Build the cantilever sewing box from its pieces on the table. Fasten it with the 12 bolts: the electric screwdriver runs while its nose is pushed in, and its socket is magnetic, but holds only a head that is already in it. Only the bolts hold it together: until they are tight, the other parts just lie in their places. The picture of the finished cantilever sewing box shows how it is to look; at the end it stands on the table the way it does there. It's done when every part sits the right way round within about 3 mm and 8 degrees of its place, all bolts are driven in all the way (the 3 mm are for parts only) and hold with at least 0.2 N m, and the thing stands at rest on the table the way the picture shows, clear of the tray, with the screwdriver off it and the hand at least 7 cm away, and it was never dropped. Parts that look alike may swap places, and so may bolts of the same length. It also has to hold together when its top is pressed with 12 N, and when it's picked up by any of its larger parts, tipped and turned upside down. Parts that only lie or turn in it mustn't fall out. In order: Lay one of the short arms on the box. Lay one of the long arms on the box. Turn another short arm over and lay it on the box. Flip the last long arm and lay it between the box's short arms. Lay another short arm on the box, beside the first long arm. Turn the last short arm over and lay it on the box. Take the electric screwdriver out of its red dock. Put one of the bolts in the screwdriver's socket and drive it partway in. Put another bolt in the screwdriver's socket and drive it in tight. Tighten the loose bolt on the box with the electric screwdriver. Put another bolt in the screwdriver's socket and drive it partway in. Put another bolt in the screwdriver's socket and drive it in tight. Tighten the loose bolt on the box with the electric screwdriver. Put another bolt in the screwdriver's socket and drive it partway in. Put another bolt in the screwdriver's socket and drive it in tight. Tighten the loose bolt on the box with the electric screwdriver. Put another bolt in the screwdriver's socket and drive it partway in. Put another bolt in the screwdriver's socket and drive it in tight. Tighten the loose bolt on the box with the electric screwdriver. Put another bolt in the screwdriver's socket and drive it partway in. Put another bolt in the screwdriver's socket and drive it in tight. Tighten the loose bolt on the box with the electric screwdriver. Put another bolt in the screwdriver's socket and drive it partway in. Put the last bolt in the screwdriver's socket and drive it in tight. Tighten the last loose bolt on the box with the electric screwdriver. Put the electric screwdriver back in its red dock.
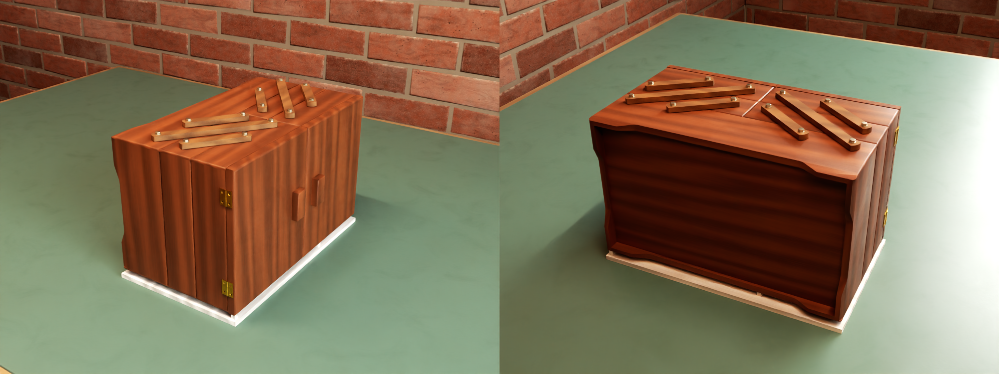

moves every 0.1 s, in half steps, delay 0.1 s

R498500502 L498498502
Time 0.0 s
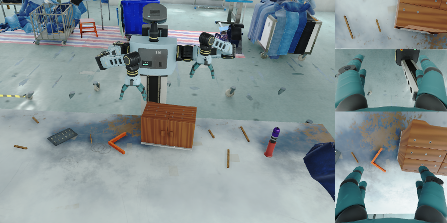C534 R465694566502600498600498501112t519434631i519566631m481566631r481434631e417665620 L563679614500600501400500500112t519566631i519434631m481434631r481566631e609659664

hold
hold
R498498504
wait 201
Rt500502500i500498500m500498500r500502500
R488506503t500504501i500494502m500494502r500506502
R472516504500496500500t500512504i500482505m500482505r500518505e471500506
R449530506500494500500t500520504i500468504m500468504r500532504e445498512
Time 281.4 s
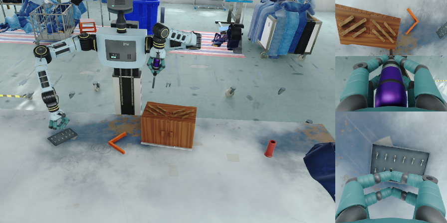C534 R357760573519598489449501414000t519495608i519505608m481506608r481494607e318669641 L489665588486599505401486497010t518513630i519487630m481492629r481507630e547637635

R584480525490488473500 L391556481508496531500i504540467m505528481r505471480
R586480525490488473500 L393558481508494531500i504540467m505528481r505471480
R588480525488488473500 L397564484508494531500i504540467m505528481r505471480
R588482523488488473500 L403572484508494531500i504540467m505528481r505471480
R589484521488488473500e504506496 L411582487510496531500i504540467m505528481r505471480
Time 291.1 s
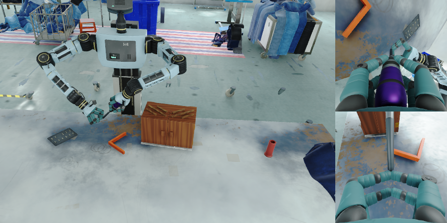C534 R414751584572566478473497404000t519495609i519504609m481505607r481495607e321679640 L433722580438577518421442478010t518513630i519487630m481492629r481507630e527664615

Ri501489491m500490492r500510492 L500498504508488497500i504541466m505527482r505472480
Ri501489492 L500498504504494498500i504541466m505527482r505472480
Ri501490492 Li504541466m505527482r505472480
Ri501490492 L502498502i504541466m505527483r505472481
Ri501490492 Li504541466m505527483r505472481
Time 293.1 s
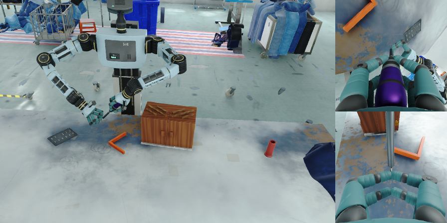C534 R413753584572566478473497404000t519495609i519505609m481506609r481494609e321680641 L433722580438577518422445470010t518513630i519487630m481492629r481507630e527663615

Li504541465m505527482r505472480
Li504541465m505527482r505472480
Li504541465m505527482r505472480
Li504541465m505527482r505472480
Li504541465m505527482r505472480
Li504541465m505527482r505472480
Li504541465m505527482r505472480
Li504541465m505527482r505472480
Li504541465m505527482r505472480
Li504541465m505527482r505472480
Li504541465m505527482r505472480
Li504541465m505527482r505472480
Li504541465m505527482r505472480
Li504541465m505527482r505472480
R500500502i500498499m500498499r500502499 Li504541465m505527482r505472480
R498504504t500501500i500499500m500499500r500501500 L508490501i504541465m505527482r505472480
R496508504t500499500i500501500m500501500r500499500 L514480499i504541465m505527482r505472481
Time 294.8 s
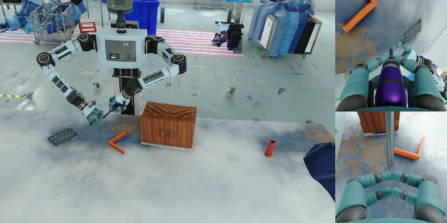C534 R413753584572566478473497404000t519495609i519505609m481507609r481493609e321680641 L433721580438577518422445470010t518513630i519487630m481492629r481507630e527663615

R490508503502502502500t500495500i500505500m500504500r500496500 L524462496500500498500i504541465m505527482r505472481
R482508501502502504500t500492500i500508500m500506500r500494500 L532448497496502494500i504541465m505527482r505472481
R466508495507506509500 L538432497493504487500i504541465m505527482r505472480
R449510488511508515500t500496500i500504500 L540418497491506483500i504541465m505527482r505472481
R427510480516512521500 L542404497490508479500i504541465m505527482r505472481
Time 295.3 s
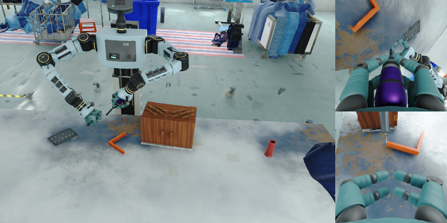C534 R407755584569569478471499404009t519487610i519512610m481512609r481488609e320679642 L440711579443580517419448473010t518513630i519487630m481492629r481507630e531657617

R408512477520516526500e492468495 L542396497488510475500i504541465m505527482r505472481e501430508
R396514474524520530500 L546394498486510471500i504541465m505527482r505472481
R392514471524522532500 L550396500486510471500i504541465m505527482r505472481
R388516471523524534500 L560404501486510469500i504541465m505527482r505472481
R388514473521526534500 L570414502486512469500i504541465m505527482r505472481
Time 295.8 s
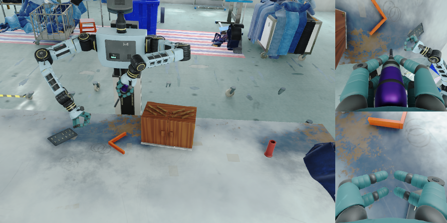C534 R386759578551584483457507410010t519487609i519513610m481513609r481487609e318673641 L450690578460591512409462483010t518513630i519487630m481492629r481507630e532643619

R386514475519526536500 L582430501487512467500i504541465m505527482r505472481
R386514475517526535500 L592444501487512467500i504541465m505527482r505472481
R384516475517526535500 L598460500489512467500i504541465m505527482r505472481
R386516473517528535500 L602472500490512469500i504541465m505527483r505472481e522478528
R390516471513526535500e516492473 L598486498490510471500i504541465m505527483r505472481
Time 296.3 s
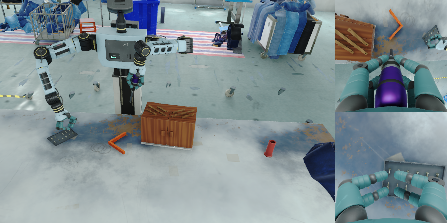C534 R361763572526596488440506421010t519487609i519513610m481513609r481487609e319671640 L469680577482598505402483494010t518513630i519487630m481492629r481507630e536637625

R396514470511526533500 L590498499492510473500i504541465m505526483r505472481
R414512475508522529500 L568512501494508475500i504541465m505526483r505472481
R433508481506518523500 L544522501496506480500i504541465m505526483r505472481
R459506489505510516500 L524520502i504541465m505526483r505472481
Li504541465m505526483r505472481
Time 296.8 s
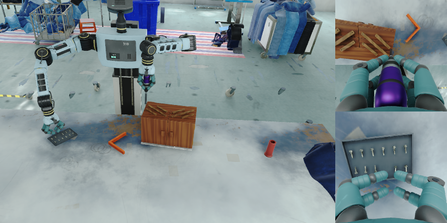C534 R343766567507599492428499431010t519487609i519513610m481513609r481487609e322670636 L483683577498600502400498499010t518513630i519487630m481492629r481507630e540636628

L504502502498502498500i504541465m505526483r505472481
Li504541465m505526483r505472481
Li504541465m505526483r505472481
Li504541465m505526483r505472481
Li504541465m505526483r505472481
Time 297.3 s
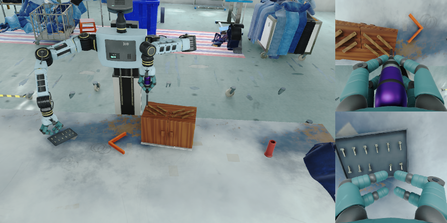C534 R342766567505600493428498431010t519487609i519513610m481513609r481487609e322670635 L483683577499600501400499500010t518513630i519487630m481492629r481507630e540636628

Li504541465m505526483r505472481
Li504541465m505526483r505472481
Li504541465m505526483r505472481
Li504541465m506526483r505472481
Li504541465m506526483r505472481
Li504541465m506526483r505472481
Li504541465m506526483r505472481
Li504541465m506526483r505472481
Li504541465m506526483r505472481
Li504541465m506526483r505472481
Li504541465m506526483r505472481
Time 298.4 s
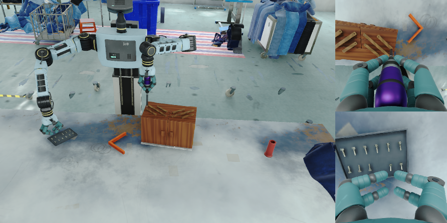C534 R342766567505600493428498431010t519487609i519513610m481513609r481487609e322670635 L483683577499600501400499500010t518513630i519487630m481492629r481507630e540636628

Li504541465m506526483r505472481
Li504541465m506526483r505472481
Li504541465m506526483r505472481
Li504541465m506526483r505472481
Li504541465m506526483r505472481
Li504541465m506526483r506472481
Li504541465m506526483r506472481
Li504541465m506526483r506472481
L502504502i504541465m506526483r506472481
L504510502i504541465m506526483r506472481
L506512502i504541465m506526483r506472481
L506508504i504541465m506526483r506472481
L504504504i504541465m506526483r506472481
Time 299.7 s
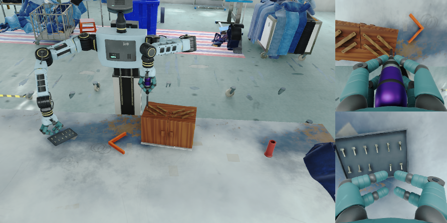C534 R342766567505600493428498431010t519487609i519513610m481513609r481487609e322670635 L484685577499600501400499500010t518513630i519487630m481492629r481507630e540637628

Li504541465m506526483r506472481
Li504541465m506526483r506472481
Li504541465m506526483r506472481
Li504541465m506526483r506472481
Li504541465m506526483r506472481
Li504541465m506526483r506472481
Li504541465m506526483r506472481
Li504541465m506526483r506472481
Li504541465m506526483r506472481
Li504541465m506526483r506472481
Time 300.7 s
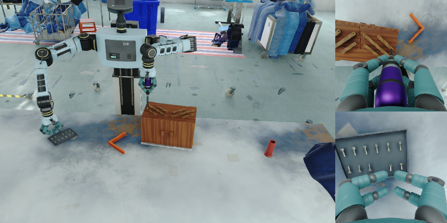C534 R342766567505600493428498431010t519487609i519513610m481513609r481487609e322670635 L484686577499600501400499500010t518513630i519487630m481492629r481507630e541637628

Li504541465m506526483r506472481
L500498502i504541465m506526483r506472481
L500500502i504541465m506526483r506472481
L500502502i504541465m506526483r506472481
L500504502i504541465m506526483r506472481
Li504541465m506526483r506472481
L502504504i504541465m506526483r506472481
L502504504i504541465m506526483r506472481
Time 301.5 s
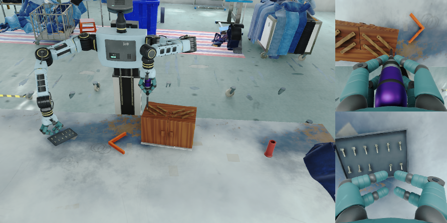C534 R342766567505600493428498431010t519487609i519513610m481513609r481487609e322670635 L484687577499600501400499500010t518513630i519487630m481492629r481507630e540637628

L504504504i504541465m506526483r506472481
L504504504i504541465m506526483r506472481
L502504504i504541465m506526483r506472481
L500504504i504541465m506526483r506472481
L500504504i504541465m506526483r506472481
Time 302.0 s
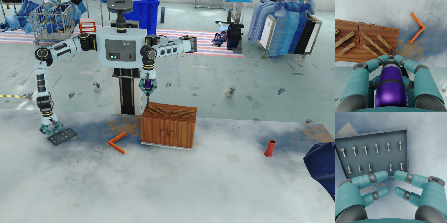C534 R342766567505600493428498431010t519487609i519513610m481513609r481487609e322670635 L484688577499600501400499500010t518513630i519487630m481492629r481507630e541638628

Li504541465m506526483r506472481
L502502502i504541465m506526483r506472481
L500498502i504541465m506526483r506472481
Li504541465m506526483r506472481
Li504541465m506526483r506472481
Li504541465m506526483r506472481
Li504541465m506526483r506472481
Li504541465m506526483r506472481
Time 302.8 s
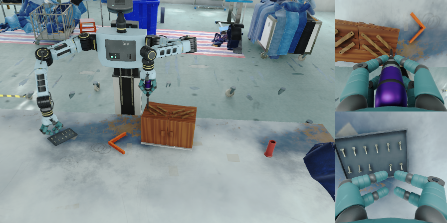C534 R342766567505600493428498431010t519487609i519513610m481513609r481487609e322670635 L484689577499600501400499500010t518513630i519487630m481493629r481507630e541638628

Li504541465m506526483r506472481
Li504541465m506526483r506472481
Li504541465m506526483r506472481
Li504541465m506526483r506472481
Li504541465m506526483r506472481
Li504541465m506526483r506472481
Li504541465m506526483r506472481
Li504541465m506526483r506472481
L502500502i504541465m506526483r506472481
L502502502i504541465m506526483r506472481
L502504502i504541465m506526483r506472481
L502506502i504541465m506526483r506472481
L502510502i504541465m506526483r506472482
L502510502i504541465m506526483r506472482
Li504541465m506526483r506472481
Li504541465m506526483r506472481
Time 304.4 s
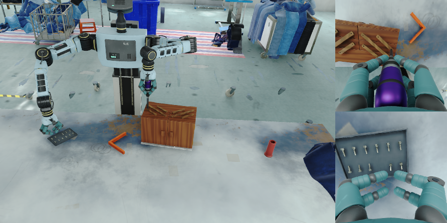C534 R342766567505600493428498431010t519487609i519513610m481513609r481487609e322670635 L484689577499600501400499500010t518513630i519487630m481493629r481507630e541639628

L500506502i504541465m506526483r506473481
Li504541465m506526483r506473481
Li504541465m506526483r506473481
L502506502i504541465m506526483r506473481
Li504541465m506526483r506473481
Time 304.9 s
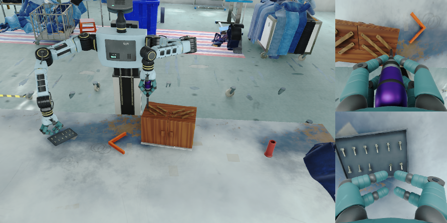C534 R342766567505600493428498431010t519487609i519513610m481513609r481487609e322670635 L484690577499600501400499500010t518513630i519487630m481492629r481507630e541639628

Li504541465m506526483r506473481
Li504541465m506526483r506473481
Li504541465m506526483r506473481
Li504541465m506526483r506473481
Li504541465m506526483r506473481
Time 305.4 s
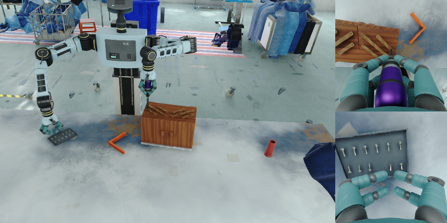C534 R342766567505600493428498431010t519487609i519513610m481513609r481487609e322670635 L484690577499600501400499500010t518513630i519487630m481493629r481507630e541639628

Li504541465m506526483r506473481
Li504541465m506526483r506473481
Li504541465m506526483r506473481
Li504541465m506526483r506473481
Li504541465m506526483r506473481
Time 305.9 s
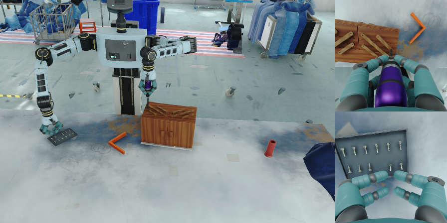C534 R342766567505600493428498431010t519487609i519513610m481513609r481487609e322670635 L484690577499600501400499500010t518513630i519487630m481493629r481507630e541639628

Li504541465m506526483r506473481
Li504541465m506526483r506473481
L502498502i504541465m506526483r506473481
L502490504i504541465m506526483r506473481
L502480504i504541465m506526483r506473481
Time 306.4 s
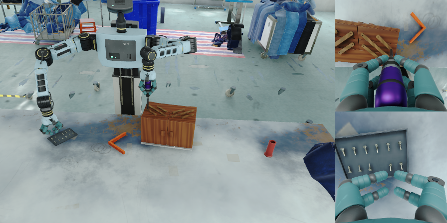C534 R342766567505600493428498431010t519487609i519513610m481513609r481487609e322670635 L484690577499600501400499500010t518513630i519487630m481493629r481507630e541639628

L502472506i504541465m506526483r506472481
L499464508i504541465m506526484r506472482
L499466512i504541465m506526484r506472482
L499474510i504541465m506526483r506472481
Li504541465m506526483r506472481
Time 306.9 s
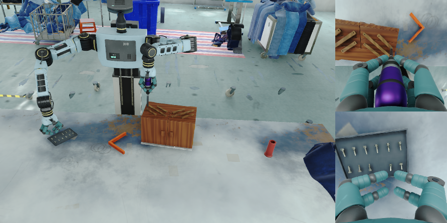C534 R342766567505600493428498431010t519487609i519513610m481513609r481487609e322670635 L484684578499600501400499500010t518513630i519487630m481493630r481507630e541637629

Li504541465m506526483r506472481
Li504541465m506526483r506472481
Li504541465m506526483r506472481
Li504541465m506526483r506472481
Li504541465m506526483r506472481
Li504541465m506526483r506472481
Li504541465m506526483r506472481
Li504541465m506526483r506472481
Li504541465m506526483r506472481
Li504541465m506526483r506472481
Li504541465m506526483r506472481
Li504541465m506526483r506472481
Li504541465m506526483r506472481
Li505541465m506526483r506472481
Li505541465m506526483r506472481
Li505541465m506526483r506472481
Li505541465m506526483r506472481
Li505541465m506526483r506472481
Li505541465m506526483r506472481
Li505541465m506526483r506472481
Li505541465m506526483r506472481
Li505541465m506526483r506472481
Li505541465m506526483r506472481
Li505541465m506526483r506472481
Li505541465m506526483r506472481
Li505541465m506526483r506472481
Li505541465m506526483r506472481
Li505541465m506526483r506472481
Li505541465m506526483r506472481
Li505541465m506526483r506472481
Li505541465m506526483r506472481
Li505541465m506526483r506472481
Li505541465m506526483r506472481
Li505541465m506526484r506472481
Li505541465m506526484r506472481
Li505541465m506526483r506472481
Li505541465m506526483r506472481
Li505541465m506526483r506472481
Li505541465m506526483r506472481
Li505541465m506526483r506472481
Li505541465m506526483r506472481
Li505541465m506526483r506472481
Li505541465m506526483r506472481
Li505541465m506526483r506472481
Li505541465m506526483r506472481
Li505541465m506526483r506472481
Li505541465m506526483r506472481
Li505541465m506526483r506472481
Li505541465m506526483r506472481
Li505541465m506526483r506472481
R502504502 Li505541465m506526483r506472481
R502508502t500501500 Li505541465m506526483r506472481
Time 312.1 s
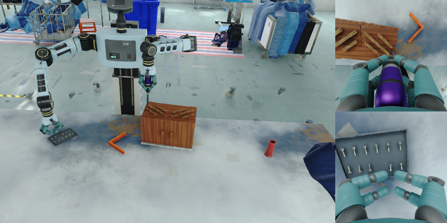C534 R342766567505600493428498431010t519487609i519513610m481513609r481487609e322670635 L484683578499600501400499500010t518513630i519487630m481493630r481507630e541637629

R502512502 Li505541465m506526483r506472481
R502512502 Li505541465m506526483r506472481
R502512502 Li505541465m506526483r506472481
R502512502 Li505541465m506526483r506472481
R502512502 Li505541465m506526483r506472481
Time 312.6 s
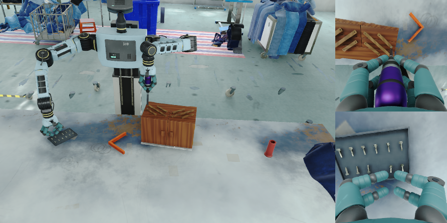C534 R342769567505600493428498431009t519488609i519513610m481513609r481487609e323672634 L484683578499600501400499500010t518513630i519487630m481493630r481507630e541637629

R502510502 Li505541465m506526483r506472481
R502510502 Li505541465m506526483r506472481
R500508502 Li505541465m506526483r506472481
R500506502 Li505541465m506526483r506472481
R500504502 Li505541465m506526483r506472481
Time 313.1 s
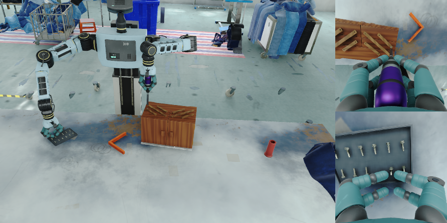C534 R342772567505600493428498431009t519488609i519513610m481513609r481487609e324673633 L484683578499600501400499500010t518513630i519487630m481493630r481507630e541637629

R502504502 Li505541465m506526483r506472481
R502506502 Li505541465m506526483r506472481
R500498502 Li505541465m506526483r506472481
Rm500499500 Li505541465m506526483r506472481
Rr500501501 Li505541465m506526483r506472481
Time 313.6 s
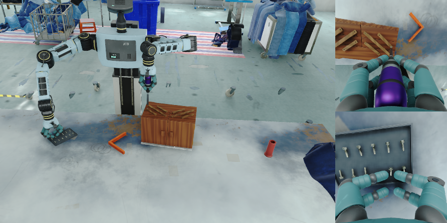C534 R342772567504600493428498431009t519488609i519513610m481513609r481487609e324673633 L484683578499600501400499500010t518513630i519487630m481493630r481507630e541637629

Li505541465m506526483r506472481
Li505541465m506526483r506472481
Li505541465m506526483r506472481
Li505541465m506526483r506472481
R502500502 Li505541465m506526483r506472481
R502506502 Li505541465m506526483r506472481
R500510502t500505500i500495500m500495501r500505500 Li505541465m506526483r506472481
R500510502 Li505541465m507526484r506472481
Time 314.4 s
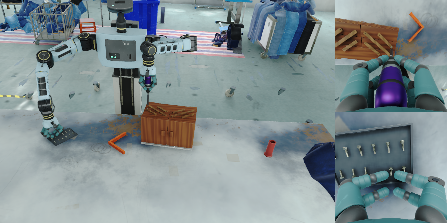C534 R342772567504600493428498431008t519488609i519513609m481512609r481489609e324673633 L484683578499600501400499500010t518513630i519487630m481493630r481507630e541637629

Rt500505500i500495500 Li505541465m507526484r506472481
R500510502t500504500i500495500m500496501r500504501 Li505541465m507526483r506472481
Rt500501499i500498499m500499500r500501500 Li505541465m507526483r506472481
Rt500502498i500496497m500496498r500504498 Li505541465m507526483r506472481
Rt500502498 Li505541465m507526483r506472481
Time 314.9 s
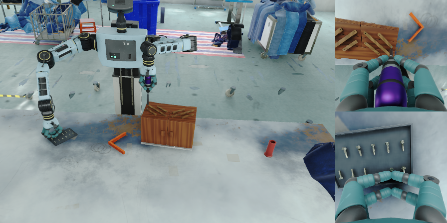C534 R342772566504600493428498431000t519494609i519506609m481507608r481493608e325674633 L484683579499600501400499500010t518513630i519487630m481493630r481507630e541637629

Li505541465m507526483r506472481
Ri500498500 Li505541465m507526483r506472481
Li505541465m507526483r506472481
Li505541465m507526483r506472481
R500506504 Li505541465m507526483r506472481
R500504504 Li505541465m507526483r506472481
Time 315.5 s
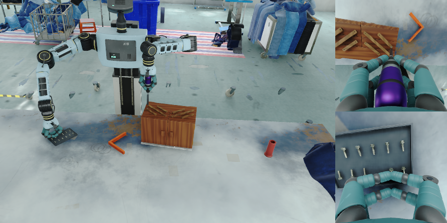C534 R342772566504600492428498431000t519495608i519505608m481506607r481494607e325674633 L484683578499600501400499500010t518513630i519487630m481493630r481507630e541637629

Li505541465m507526483r506472481
Li505541465m507526483r506472480
R500502504 Li505541465m507526483r506472480
Li505541465m507526483r506472481
Ri500498499 Li505541465m507526483r506472481
R500500504t500502499i500497498m500496498r500504498 Li505541465m507526483r506472481
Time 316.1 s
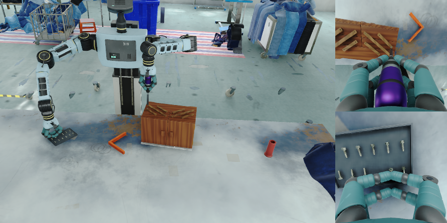C534 R342772566504600493428498431000t519495608i519505608m481506607r481494607e324674633 L484683578499600501400499500010t518513630i519487630m481493630r481507630e541637629

R500498504t500503499 Li505541465m507526483r506472480
Rt500503498m500495497r500505497 Li505541465m507526483r506472480
Ri500496497 Li505541465m507526483r506472480
R500496502 Li505541465m507526483r506472481
Li505541465m507526483r506472481
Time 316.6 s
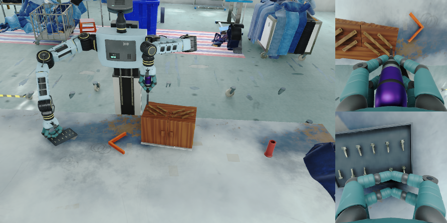C534 R342772567505600493428498431000t519495608i519505608m481506608r481494608e324674633 L484683578499600501400499500010t518513630i519487630m481493630r481507630e541637629

R502494502 Li505541465m507526483r506472480
R502494502 Li505541465m507526483r506472480
R500490502 Li505541465m507526483r506472480
R500486502 Li505541465m507526483r506472480
R500482502 Li505541465m507526483r506472480
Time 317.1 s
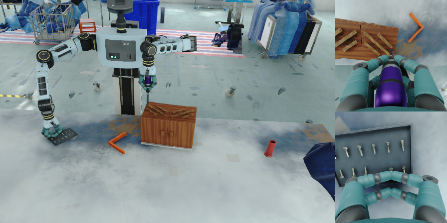C534 R342771567505600493428498431000t519495608i519505608m481506608r481494608e324673634 L484683578499600501400499500010t518513630i519487630m481493630r481507630e541637629

R500478502 Li505541465m507526483r506472480
R502478502 Li505541465m507526483r506472480
R502484502 Li505541465m507526483r506472480
Li505541465m507526483r506472480
Li505541465m507526483r506472480
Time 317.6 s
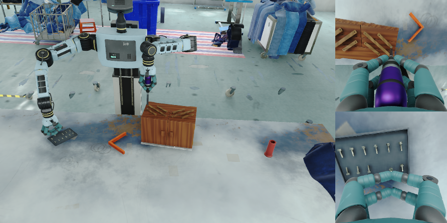C534 R342767567505600492428498431000t519495608i519505608m481506608r481494608e323671635 L484683578499600501400499500010t518513630i519487630m481493630r481507630e541637629

Li505541465m507526483r506472480
Li505541465m507526483r506472480
Li505541465m507526483r506472480
Li505541465m507526483r507472480
Li505541465m507526483r507472480
Li505541465m507526483r507472480
Li505541465m507526483r507472480
Li505541465m507526483r507472480
Li505541465m507526483r507472480
Li505541465m507526483r507472480
R502490504 L496496504500500502500i505541465m507526483r507472480
R508474505498498498500 L482496505502500506500i505541465m507526483r507472480
R519462510497494492500 L463494505503500512500i505541465m507526483r507472480
R543460515495488486500 L447494506505498516500i505541465m507526483r507472480
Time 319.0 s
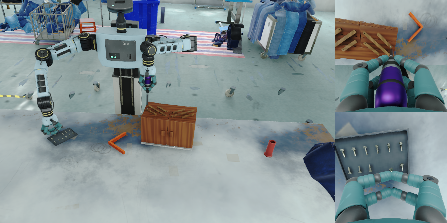C534 R343765567505600492428498431000t519495608i519505608m481506608r481494608e321670636 L482683578497600502400497500010t518513630i519487630m481493630r481507630e540637628

R565464521494484479500 L435494505506498523500i505541465m507526483r507472480
R580472522492482475500 L427498504508498525500i505541465m507526483r507472480
R586476523490480473500 L421502506508498529500i505541465m507526483r507472480
R590480525490478473500 L417508507510498531500i505541465m507526483r507472480
R592480525488478473500 L417518507509498533500i505541465m507526483r507472480
